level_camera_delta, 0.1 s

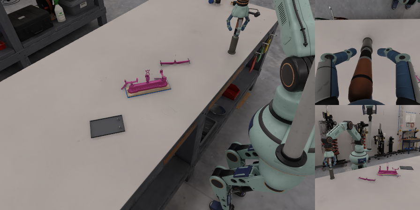R 447 687 1234, 5 100 0, -92 4 -39, 57, tips 0 -38 146, 31 18 146, -31 18 146. Base. Camera 836, 0 73 69, 100 1 0

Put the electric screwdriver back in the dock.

R500500500500500500502t500501500i501501500m499501500 B500500500
